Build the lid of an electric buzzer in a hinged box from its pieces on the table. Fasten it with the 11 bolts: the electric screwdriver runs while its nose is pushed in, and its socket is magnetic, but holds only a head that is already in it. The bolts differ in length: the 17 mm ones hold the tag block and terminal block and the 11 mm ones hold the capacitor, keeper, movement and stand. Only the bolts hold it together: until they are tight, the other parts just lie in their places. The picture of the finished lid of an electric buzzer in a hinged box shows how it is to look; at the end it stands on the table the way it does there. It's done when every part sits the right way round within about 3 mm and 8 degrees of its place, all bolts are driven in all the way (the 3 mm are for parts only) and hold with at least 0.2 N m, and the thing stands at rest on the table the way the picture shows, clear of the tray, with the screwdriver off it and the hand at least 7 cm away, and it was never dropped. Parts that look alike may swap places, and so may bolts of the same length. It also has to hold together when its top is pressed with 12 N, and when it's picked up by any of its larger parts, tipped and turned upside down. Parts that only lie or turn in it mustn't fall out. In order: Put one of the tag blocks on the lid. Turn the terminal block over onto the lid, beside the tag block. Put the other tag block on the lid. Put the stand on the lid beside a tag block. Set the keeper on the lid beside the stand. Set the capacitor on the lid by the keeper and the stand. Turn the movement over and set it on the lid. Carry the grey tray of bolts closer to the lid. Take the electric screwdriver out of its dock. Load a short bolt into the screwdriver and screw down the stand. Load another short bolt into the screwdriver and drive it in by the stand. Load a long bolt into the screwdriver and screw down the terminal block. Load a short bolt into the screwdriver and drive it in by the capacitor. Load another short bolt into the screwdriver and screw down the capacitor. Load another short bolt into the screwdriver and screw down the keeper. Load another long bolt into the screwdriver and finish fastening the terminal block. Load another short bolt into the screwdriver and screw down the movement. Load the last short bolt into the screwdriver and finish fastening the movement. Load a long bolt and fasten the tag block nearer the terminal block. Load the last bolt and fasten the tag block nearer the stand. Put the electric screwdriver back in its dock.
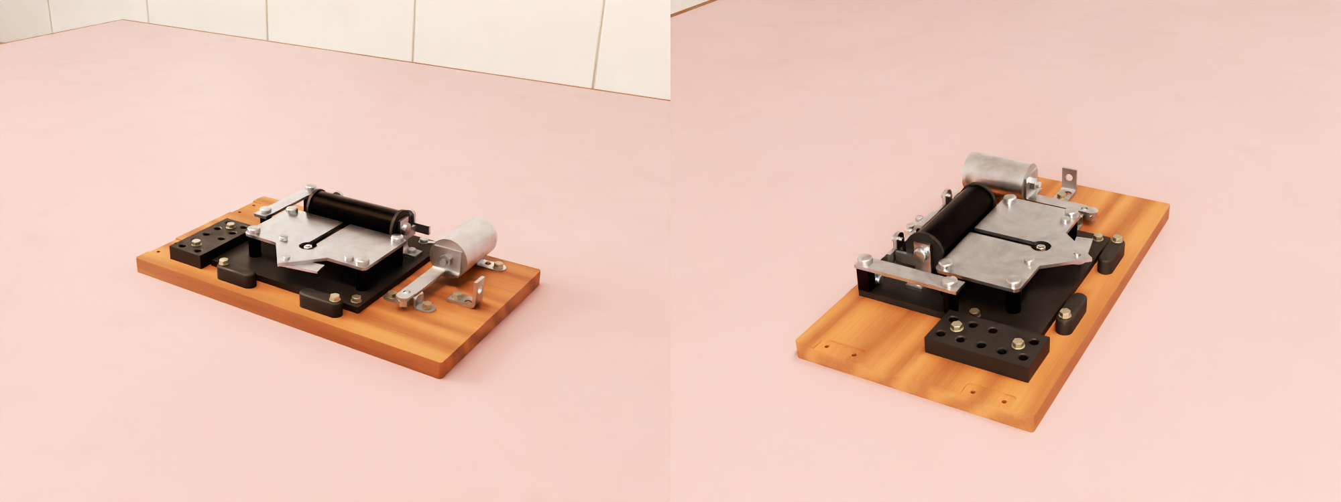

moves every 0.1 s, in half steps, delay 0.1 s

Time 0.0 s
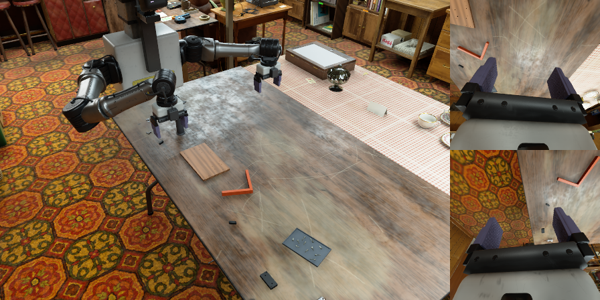C538 R446676506500600500584500554094e370660511 L539686601500600500584500554094e546675675

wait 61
R500502500 L500502500
Le499488506
Le498480511
Le497476512
Le498478511
Re494484499 Le497472512
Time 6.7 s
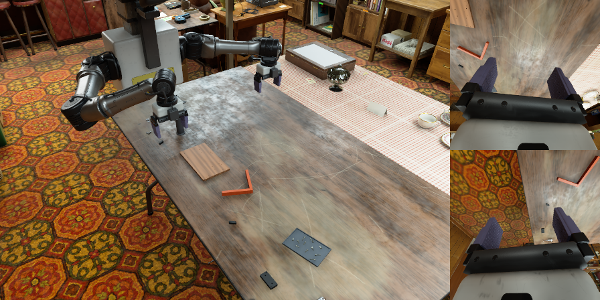C538 R446677506500600500584500554094e369658511 L539687601500600500584500554094e546672677

Le498470511
Re494480499 Le497468512
Re494482499 Le498470511
Re494480499 Le496470510
R500500500 Le497476508
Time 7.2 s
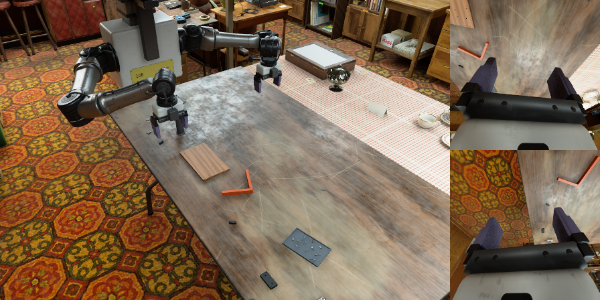C538 R446676506500600500584500554094e368653511 L539687601500600500584500554094e545664680

L500498500e497478505
hold
Le499488502
hold
R500496500
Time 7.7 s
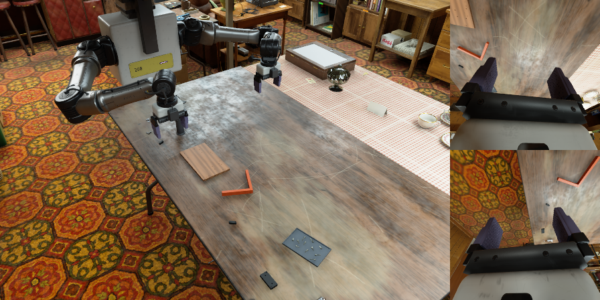C538 R446677506500600500584500554094e367650511 L539687601500600500584500554094e545660681

hold
hold
hold
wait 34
B501500500
B508500500
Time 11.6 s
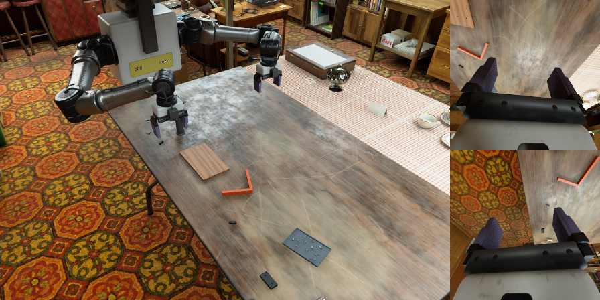C538 R446676506500600500584500554094e367649511 L539687601500600500584500554094e545659681

B521500500
B537500500
B549500500
B558500500
B561500500
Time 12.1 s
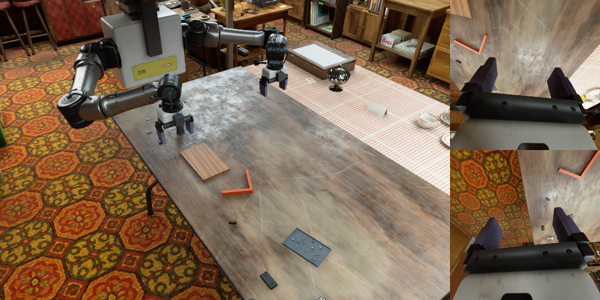C538 R453676495500600500584500554094e374649499 L546687590500600500584500554094e552659670

B559500500
B553500500
B543500500
B529500500
B514500500
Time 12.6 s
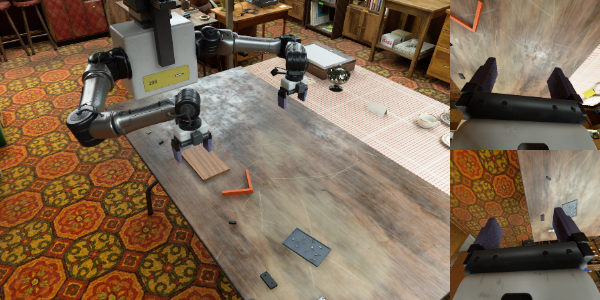C538 R469676470500600500584500554094e390649475 L562686565500600500584500554094e568659646

hold
hold
hold
hold
hold
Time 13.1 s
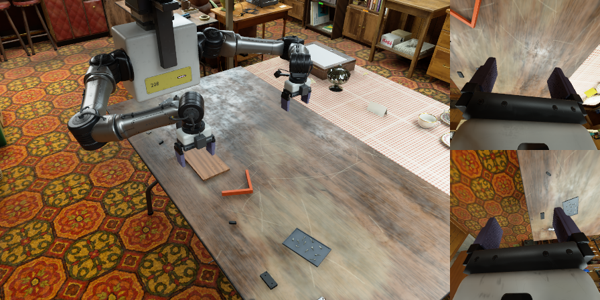C538 R470676468500600500584500554094e391649472 L564687563500600500584500554094e569659643

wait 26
R500500500500500500466
R506516501500490500500e500494500
R513540506500474500500e504496500
R522566509500458500500
R529586511500444500500
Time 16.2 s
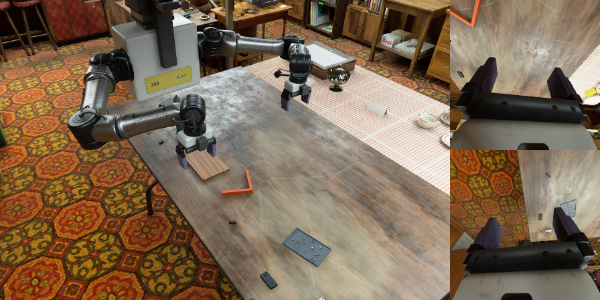C538 R472680468500600500579500561092e392649472 L564686563500600500584500554094e569659643

R532596513500438500500
R533596516500438500500
R531598515500438500500e527538510
R531598515500436500500
R530598512498438499500e532552517
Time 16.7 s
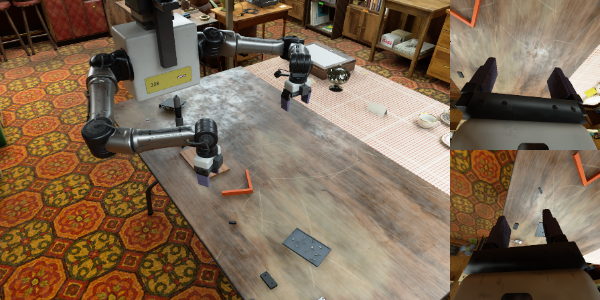C538 R480704472500600500537500593060e399659474 L564687563500600500584500554094e569659643

R534596514498438499500
R534598514500436500500
R532598513500436500500
R532596513501438498500
R532596513501438498500
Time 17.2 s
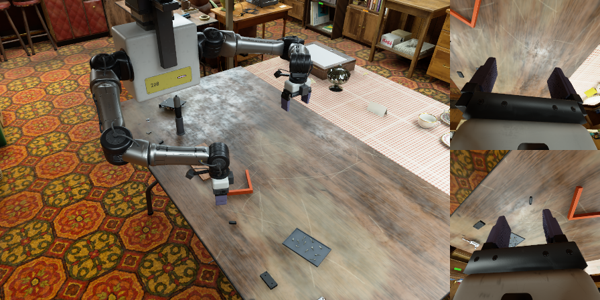C538 R489730475499600500480500598060e408672480 L564687563500600500584500554094e569659643

R532596513498438499500
R532594513498438499500
R529580511498446499500
R522560507500460500500
R512536503500476500500
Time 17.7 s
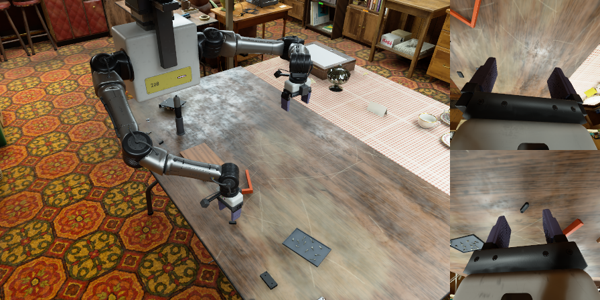C538 R497754479500600500432500573060e419683489 L564687563500600500584500554094e569659643

hold
R500502500
hold
hold
hold
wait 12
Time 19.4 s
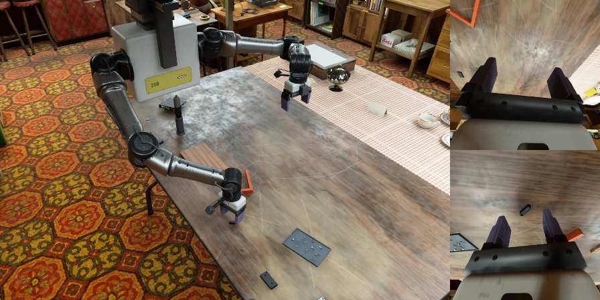C538 R499759479500600500425500566060e422685492 L564687563500600500584500554094e569659643

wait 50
R500500500500502500460
R500498500499512502460e504492498
R500496500501526503460
R502490501500542504500
R500488500499552506461
R502486501497556508500
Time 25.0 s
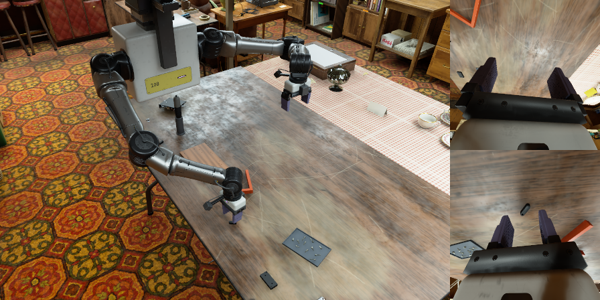C538 R499757479497600500442498581043e423684492 L564687563500600500584500554094e569659643

R500488500499558509500
R501488503497558508500
R499490502496556507500
R499498502496554507500
R497512501496550507500e513502510
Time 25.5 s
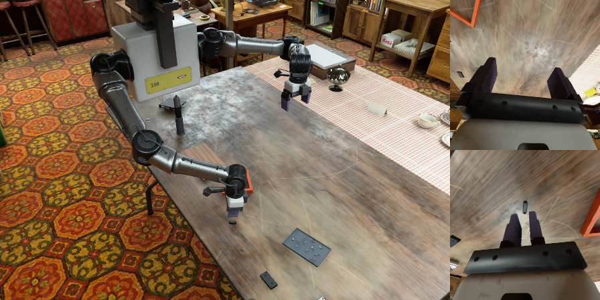C538 R499754479491600500489499599017e426684493 L564687563500600500584500554094e569659643

R494530501497536505500
R494540501498518503500
R494538501
R497526501
R498512499
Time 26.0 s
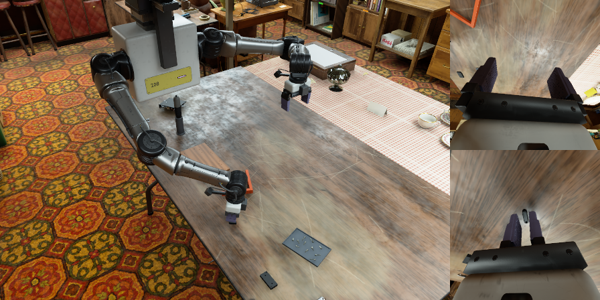C538 R497762479488599501512500599017e428687497 L564687563500600500584500554094e569659643

hold
hold
R500500500
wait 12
R500506500
R499516502
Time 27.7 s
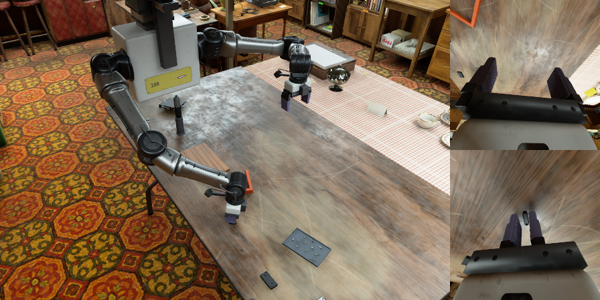C538 R497763479488599501511500599017e429688498 L564687563500600500584500554094e569659643

R497522501
R497520501
R498514499
hold
hold
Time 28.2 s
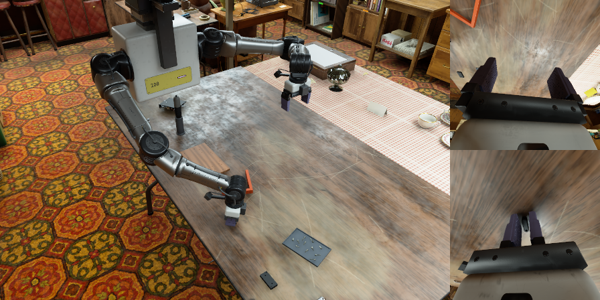C538 R497768480488599501511500599017e430690500 L564687563500600500584500554094e569659643

R500500500
R500500500500500500482
hold
hold
hold
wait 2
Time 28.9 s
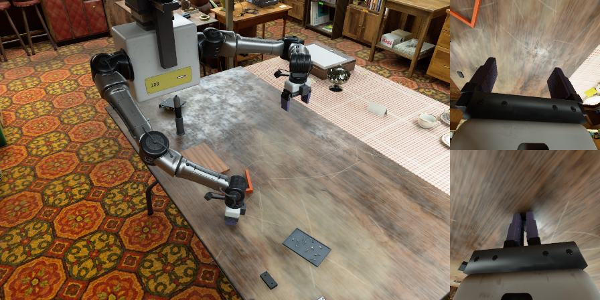C538 R497768480488599501511500599009e430690500 L564687563500600500584500554094e569659643

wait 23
R500486500
R500462500
R497442508500504500500
R496430526501508498500e468470461
R492442554501514498500
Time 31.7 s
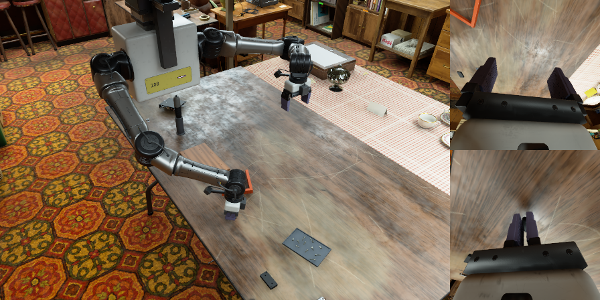C538 R497759481488599501513501599009e427687496 L564687563500600500584500554094e569659643

R487468581500522500500
R484492605500528500500
R483500614498528499500
R484500613499530497500e487524506
R484500613501530498500
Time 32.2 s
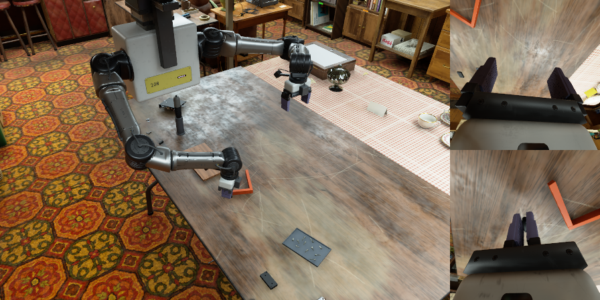C538 R493753504490600502534502594009e419688492 L564687563500600500584500554094e569659643

R482498612501530498500
R482498612500528500500
R483498610500528500500
R485498611500530500500
R485498611501530498500e514532535
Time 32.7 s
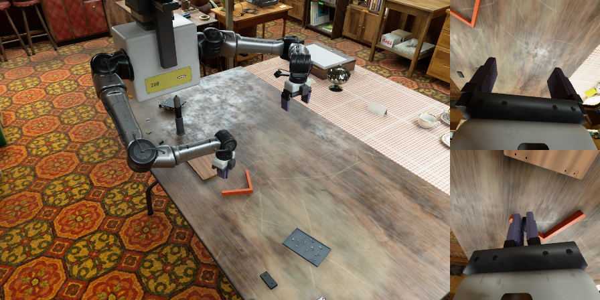C538 R488752533493600504558501582009e418696496 L564686563500600500584500554094e569659643

R486498609501528498500
R484498608501530498500
R485500611500530500500
R486504606500528500500
R485514596500524500500
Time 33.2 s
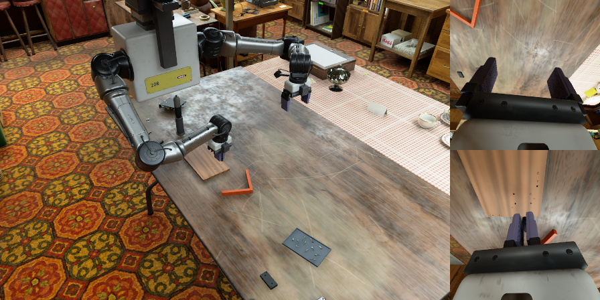C538 R484752562495600506577500563009e422705508 L564687563500600500584500554094e569659643

R487530574503520499500e505532545
R491546544503512499500
R497546517
R499536506
R499522502
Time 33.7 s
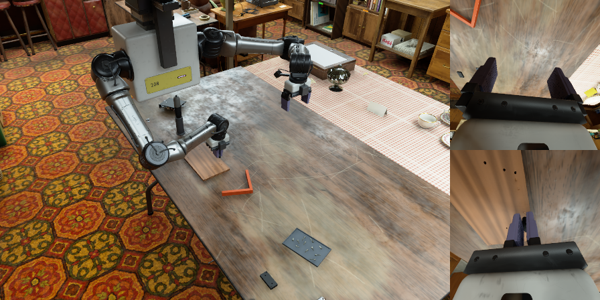C538 R482761576496600507584499554009e423713518 L564687563500600500584500554094e569659643

hold
hold
hold
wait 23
R500502500
R499508497
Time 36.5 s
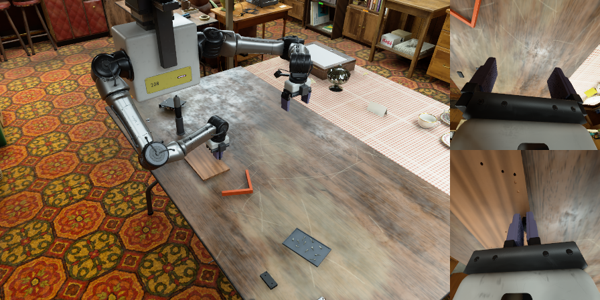C538 R482763576496600508584499554009e423714519 L564687563500600500584500554094e569659643

R498512496
R498514499
R500512500
hold
hold
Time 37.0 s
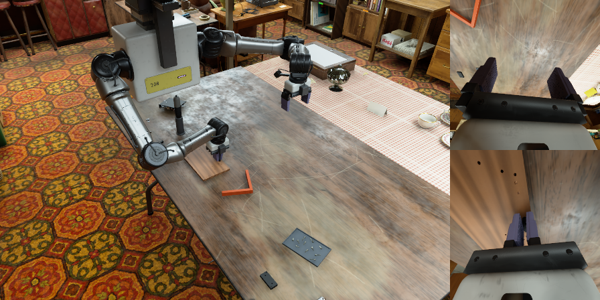C538 R482765575496600508584499554009e422715519 L564687563500600500584500554094e569659643

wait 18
R500504500498500499515
R500504500498500499506
hold
hold
hold
hold
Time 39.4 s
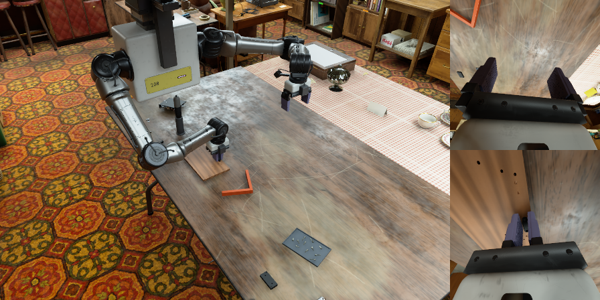C538 R482765575496600507584499554017e422715519 L564687563500600500584500554094e569659643

hold
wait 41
R500492500
R500470500
R499446494 L496504495500500500460
R489428479e504476467 L481516481500500500460
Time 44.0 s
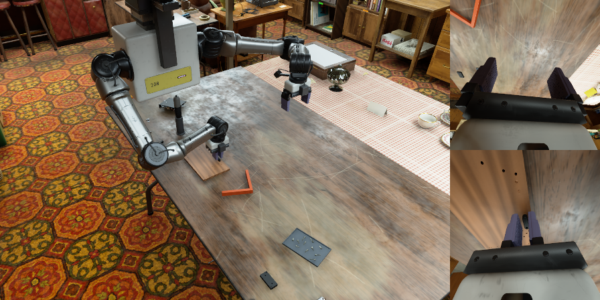C538 R482761575496600507584499554015e422714519 L564687563500600500584500554094e569659643

R476426459 L463530465500500500460
R458446436497502501500 L447542448
R445470421 L438550438500500500460
R440482411497500501500 L432556432500500500460
R438484410 L430556431
